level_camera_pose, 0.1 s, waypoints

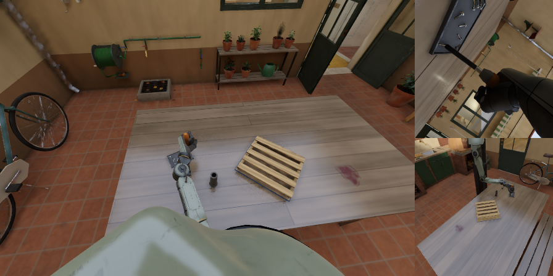R -60 694 596, 68 4 74, -74 3 68, 0, tips 44 75 123, 27 48 79, 7 47 78, -13 45 71. Base. Head 50 50. Camera 845, 0 77 64, 100 0 0
R485673399568504574426503568000t500500500i500500500m500500500r500500500 B500500500 E500500

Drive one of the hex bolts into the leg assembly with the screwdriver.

R484673400561504579421503561000t499502498i501507492m500509494r499508495 E499500
